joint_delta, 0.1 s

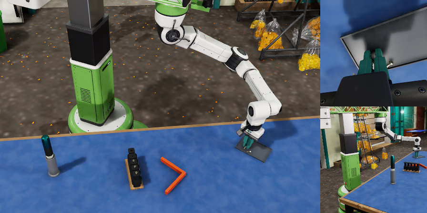R joints -32 63 91 86 -63 -87 -122, 797 -142 16, 0 0 -100, 92 -38 0, 8. Torso joints 399. Base. Camera 751 -1339 1275, -23 69 -68, 93 36 5

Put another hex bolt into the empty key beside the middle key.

R501506493509495489494492 B500500500
